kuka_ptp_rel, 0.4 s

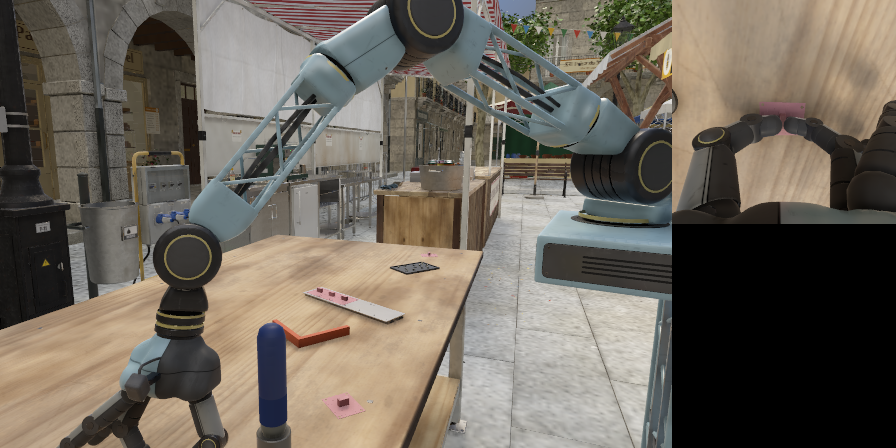R joints -49 60 6 79 3 32 27, 537 686 773, 1 21 -98, 93 36 8, 1, tips 0 -15 158, 30 125 157, 0 10 161, -30 121 160. Torso joints 505. Base. Camera 82 1012 1177, 51 -84 -16, -86 -52 0

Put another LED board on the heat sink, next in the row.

PTP_REL {A1 -0.08, A2 -0.88, A3 -0.02, A4 0.40, A5 0.02, A6 0.44, A7 0.15}
GRIP(0.0)
SET_thumb({thumb_x 0.0, thumb_y 2.1, thumb_z -1.6})
SET_index({index_x 0.0, index_y -9.9, index_z 7.7})
SET_middle({middle_x 0.0, middle_y -4.5, middle_z -1.7})
SET_ring({ring_x 0.0, ring_y -10.1, ring_z 7.9})
